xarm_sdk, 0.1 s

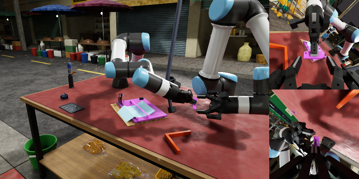R 463 350 166, -65 61 -46, -32 -76 -57, 0. L 440 387 154, 18 -97 -14, -70 -23 68, 67. Camera 1262 600 482, -77 -55 -31, -58 81 0
right.set_servo_cartesian([463.2, 350.5, 166.5, -129.0, 43.4, 17.6])
right.set_gripper_position(1)
left.set_servo_cartesian([440.4, 387.4, 154.3, 101.9, -46.2, 2.0])
left.set_gripper_position(671)

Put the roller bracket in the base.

right.set_servo_cartesian([473.2, 338.0, 178.6, -129.7, 43.2, 17.2])
right.set_gripper_position(0)
left.set_servo_cartesian([435.8, 408.8, 159.3, 101.9, -46.2, 1.9])
